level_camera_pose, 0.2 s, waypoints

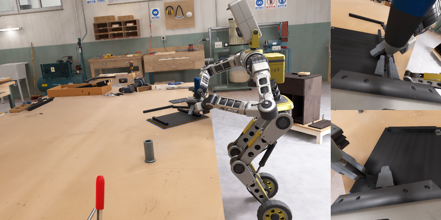R 111 498 1716, -46 58 -68, -83 -1 56, 0. L 161 465 1683, -27 42 86, 95 -4 32, 10. Base. Camera 521, -2 26 97, 100 8 0
R528624679454558432417499556000 L540616671473542586595496532010 B500500500

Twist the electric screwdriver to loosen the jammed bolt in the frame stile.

R528630680455562435418500557000 L540616670452543576583496555000
